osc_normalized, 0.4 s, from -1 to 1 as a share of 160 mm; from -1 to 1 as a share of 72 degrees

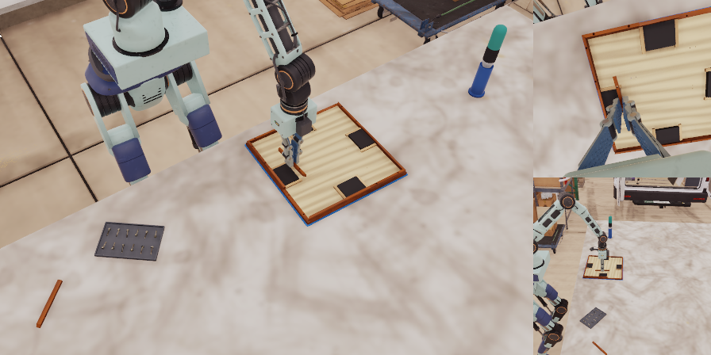R 484 173 60, 0 0 -100, -1 100 0, 5. Base. Camera 1208 -375 1099, -53 34 -78, 56 83 -1

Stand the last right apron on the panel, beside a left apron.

[-0.257, 0.384, 0.114, -0.002, 0.001, 0.364, 1.00, 0.000, 0.000, 0.000]
